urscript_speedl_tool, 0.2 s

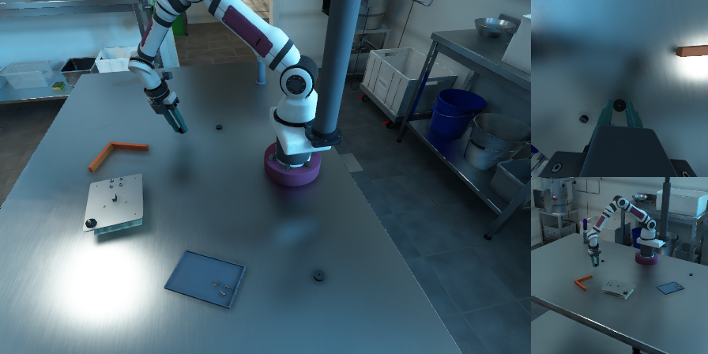R -286 549 829, 22 96 16, -94 17 29, 22. Camera 588, 0 68 73, 100 0 0

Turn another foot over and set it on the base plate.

speedl(in_tool([-0.043, 0.033, 0.004, 0.07, -0.60, 0.40]), a=5)
rq_move(204)
